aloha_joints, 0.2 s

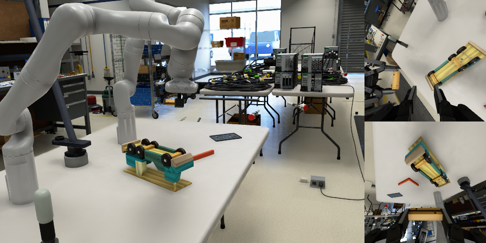R joints 1 47 -9 50 -34 106 -72, 540 -102 327, -44 58 -69, -85 -52 10, 57. L joints -3 19 -22 91 -35 63 146, 469 33 350, -1 -64 -77, -50 67 -55, 34. Camera 989 -1062 509, -39 89 -24, 92 39 -4
[-0.050, 0.326, -0.387, 1.590, -0.611, 1.099, 2.554, 0.40, 0.013, 0.816, -0.162, 0.880, -0.599, 1.843, -1.263, 0.67]

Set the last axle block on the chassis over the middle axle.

[-0.050, 0.326, -0.387, 1.590, -0.611, 1.099, 2.553, 0.40, 0.037, 0.807, -0.172, 0.931, -0.703, 1.841, -1.457, 0.56]
